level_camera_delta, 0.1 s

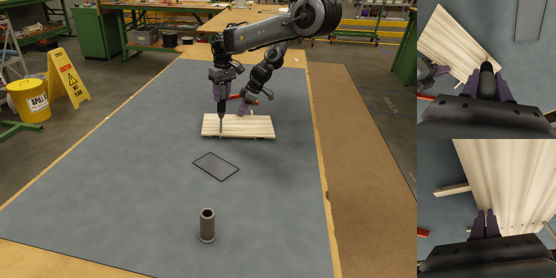R 152 590 1145, -38 93 2, -6 0 -100, 8. L 55 445 995, 0 100 -1, -86 0 -51, 34. Base. Camera 626, 0 54 84, 100 -1 0

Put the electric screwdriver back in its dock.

R501503501500500500501 L501503499501500501490
